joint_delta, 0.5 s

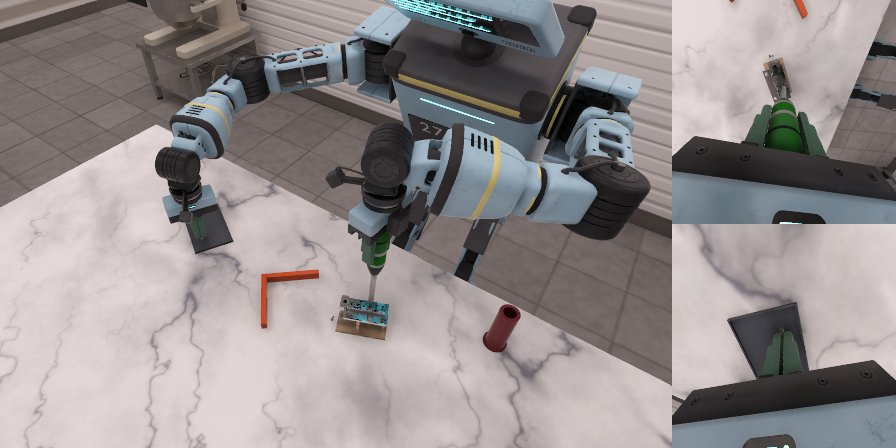R joints 110 53 -91 71 87 -80 137, 589 -432 28, 0 0 -100, 87 -49 0, 2. L joints 131 14 -87 81 -81 97 -28, 540 33 228, 0 -1 -100, -99 10 0, 35. Torso joints 362. Base. Camera 990 261 798, -58 -40 -71, -58 81 1

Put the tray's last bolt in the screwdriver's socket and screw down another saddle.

R500500500501500500500498 L496502499504498497502465
